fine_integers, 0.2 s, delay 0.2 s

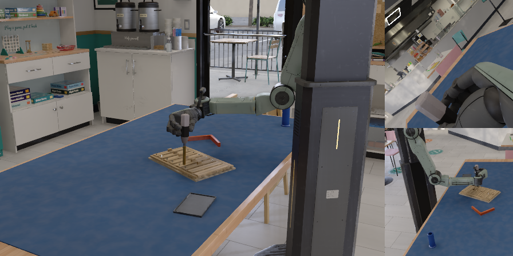R 4 524 177, -98 -8 -18, -7 100 -6, 23, tips 17 35 148, 31 76 150, 10 78 150, -14 52 67. Base. Camera -1552 682 637, 95 -12 -28, -12 -99 -1
365,52384,17741,219,-17542,1047,2277,1727,3519,14804,3147,7585,14971,959,7826,14955,-1421,5152,6703,0,0,0

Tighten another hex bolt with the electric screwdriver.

365,52400,17426,207,-17546,1050,755,2425,7428,13195,2747,5602,14245,760,5883,14129,-1425,5155,6697,-25,-1,1
